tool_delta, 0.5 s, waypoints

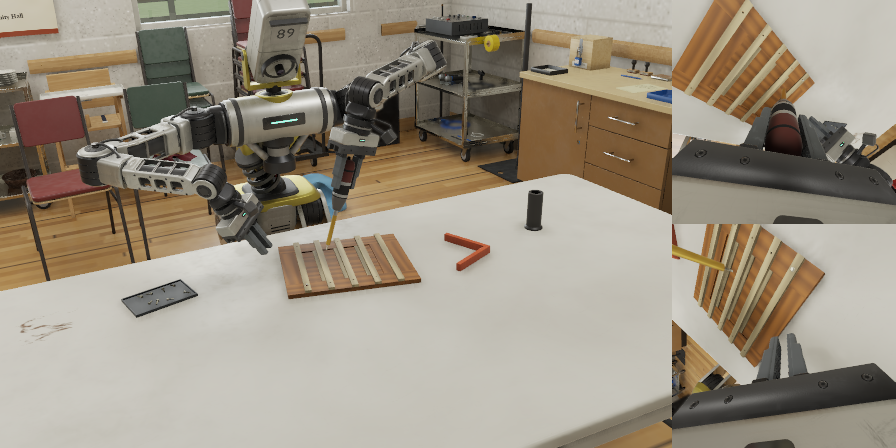R -200 641 1382, 47 86 19, -43 41 -80, 11. L -8 502 1405, -28 95 -12, -71 -29 -65, 36. Base. Camera 734, -2 39 92, 100 5 0

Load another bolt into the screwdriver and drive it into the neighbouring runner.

R443569458473495599500 L521560523530503557464 B500500500
